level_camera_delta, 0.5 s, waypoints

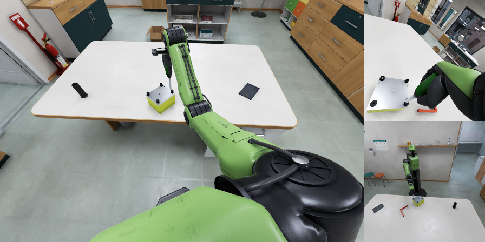R -67 420 601, 2 100 0, -31 1 95, 28, tips 16 24 124, 24 67 126, 7 67 125, -10 43 56. Base. Head -22 56. Camera 1435, 0 83 56, 100 0 0

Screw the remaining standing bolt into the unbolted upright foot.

R510478508500504501485t503533488i497482494m500486494r500500500 B500500500 E500499
